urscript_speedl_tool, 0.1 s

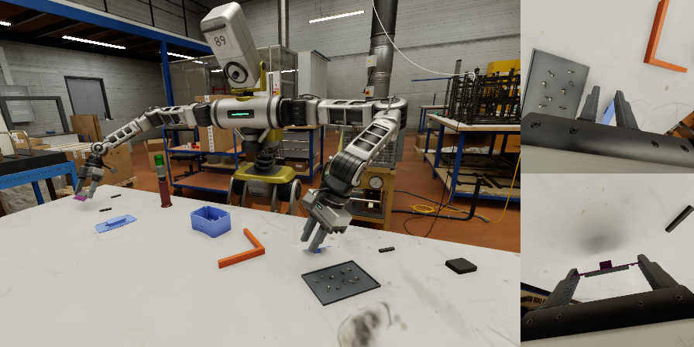R -786 346 990, -24 85 -47, 87 -2 -49, 95. L 106 335 528, -35 93 12, -39 -27 88, 25. Base. Camera 406, -1 28 96, 100 5 0

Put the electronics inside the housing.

speedl(in_tool([-0.038, 0.198, -0.041, 0.17, 0.38, 0.55]), a=5) # right
rq_move(58) # right
speedl(in_tool([0.085, 0.202, 0.051, -0.58, 0.09, -0.35]), a=5) # left
rq_move(198) # left
set_base([0.000, 0.000, 0.00])
